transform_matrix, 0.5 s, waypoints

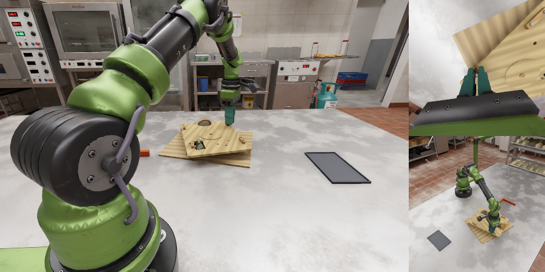R 506 -238 58, 0 0 -100, -89 45 0, 11. Camera -174 -122 314, 90 -2 -43, -3 -100 -1
matrix: -0.455 -0.891 -0.002 0.506 -0.891 0.455 -0.004 -0.238 0.005 0.000 -1.000 0.058; gripper: 0.011

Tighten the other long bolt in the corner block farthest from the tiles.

matrix: 0.287 -0.958 0.001 0.510 -0.958 -0.287 -0.004 -0.240 0.004 0.000 -1.000 0.058
